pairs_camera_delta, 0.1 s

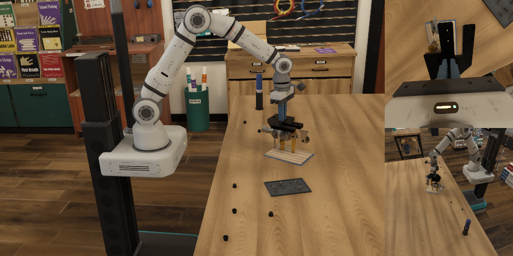R 370 -44 1572, 10 92 39, -65 35 -67, 8. Base. Camera 758, -7 -92 -38

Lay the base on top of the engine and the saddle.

position x=+19 y=-1 z=+3 grip=-7 | base forward=+0 left=+0 turn_left=+0.0
